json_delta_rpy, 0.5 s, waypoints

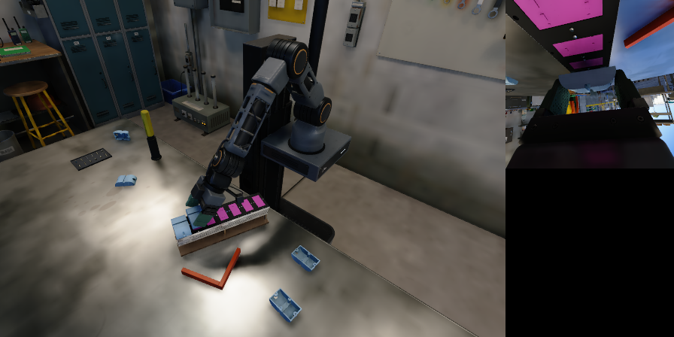R 19 -565 887, -23 -53 -81, 92 -39 0, 74. Base. Camera 484 -862 1476, -50 60 -62, 76 65 2

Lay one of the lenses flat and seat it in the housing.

{"arm": {"position": {"x": -2.3, "y": -0.5, "z": -9.5}, "rotation": {"roll": 0.0, "pitch": 0.0, "yaw": -0.1}, "grip": 0.63}, "base": {"forward": -0.1, "left": 0.0, "turn_left": 0.1}}
